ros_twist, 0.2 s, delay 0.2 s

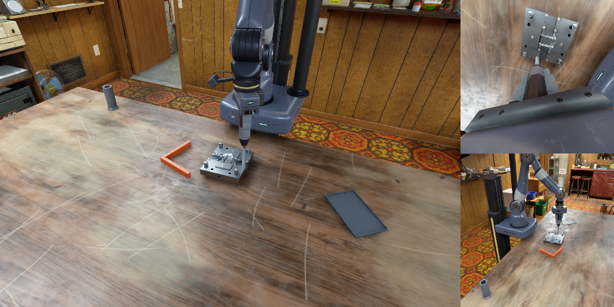R 386 93 929, 1 3 -100, -84 -54 -3, 29. Base. Camera 984 309 1318, -73 -32 -60, -41 91 2

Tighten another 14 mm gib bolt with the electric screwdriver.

twist: {linear: {x: 0.001, y: -0.002, z: 0.000}, angular: {x: 0.00, y: 0.00, z: 0.00}}
gripper: {position: 0.000}
cmd_vel: {linear: {x: 0.000, y: 0.000}, angular: {z: 0.00}}
